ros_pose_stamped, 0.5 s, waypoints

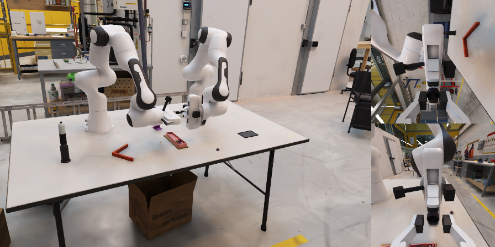R 505 -16 215, 0 100 0, 100 0 -1, 28. L 505 9 215, 0 -100 0, 0 0 -100, 19. Camera 1811 -701 746, -81 45 -37, 47 88 5
right_pose: {position: {x: 0.5047, y: -0.0163, z: 0.2149}, orientation: {x: -0.503, y: -0.496, z: -0.497, w: 0.504}}
right_gripper: {position: 0.0282}
left_pose: {position: {x: 0.5047, y: 0.0086, z: 0.2151}, orientation: {x: 0.001, y: -0.706, z: 0.708, w: 0.001}}
left_gripper: {position: 0.0185}

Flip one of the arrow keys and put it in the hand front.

right_pose: {position: {x: 0.5048, y: -0.0161, z: 0.2150}, orientation: {x: -0.503, y: -0.501, z: -0.498, w: 0.498}}
right_gripper: {position: 0.0002}
left_pose: {position: {x: 0.5047, y: 0.0085, z: 0.2152}, orientation: {x: -0.001, y: -0.707, z: 0.708, w: -0.001}}
left_gripper: {position: 0.0325}
